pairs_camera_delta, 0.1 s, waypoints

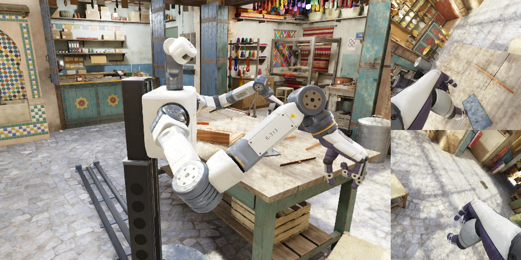R 361 128 654, 1 96 28, 92 10 -37, 21, tips 15 22 125, 15 72 125, 7 43 74, -10 40 66, -21 39 59. L 454 -69 1523, -2 94 34, -98 5 -19, 41, tips 15 -8 126, 15 -84 127, 6 -44 72, -10 -40 64, -21 -40 58. Base. Camera 609, -1 -96 -28

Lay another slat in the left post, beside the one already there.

R: position x=+0 y=-1 z=+0 rotation rx=+0.2 ry=-0.2 rz=-0.1 thumb thumb_x=+0 thumb_y=+0 thumb_z=+0 index index_x=+0 index_y=+0 index_z=+0 middle middle_x=+0 middle_y=+0 middle_z=+0 ring ring_x=+0 ring_y=+0 ring_z=+0 little little_x=+0 little_y=+0 little_z=+0 | L: position x=+17 y=+23 z=-6 rotation rx=-0.3 ry=+0.6 rz=-0.2 grip=-21 thumb thumb_x=+0 thumb_y=-14 thumb_z=-1 index index_x=+1 index_y=+14 index_z=-1 middle middle_x=+0 middle_y=+0 middle_z=-1 ring ring_x=+0 ring_y=+0 ring_z=-1 little little_x=+1 little_y=+0 little_z=-2 | base forward=+0 left=+0 turn_left=+0.0
